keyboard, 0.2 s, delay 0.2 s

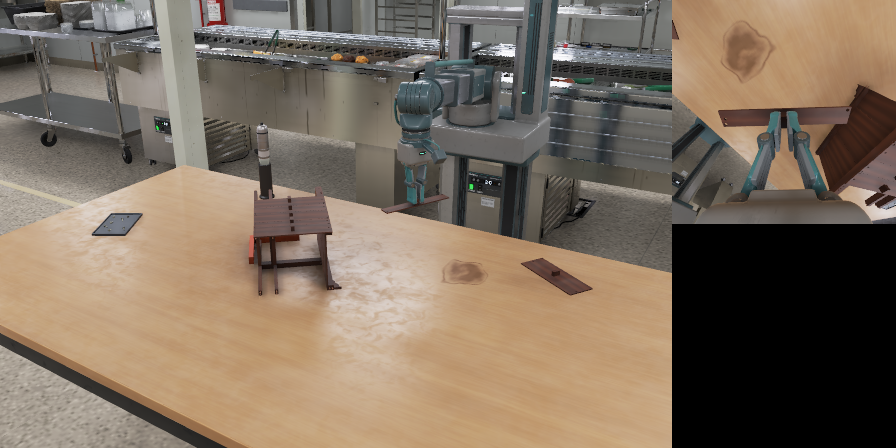R 168 570 1447, 2 100 0, -88 2 -48, 7. Base. Camera 763, -1 40 92, 100 3 0

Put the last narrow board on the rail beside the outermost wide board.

> a44 r7 w17 e4 x7
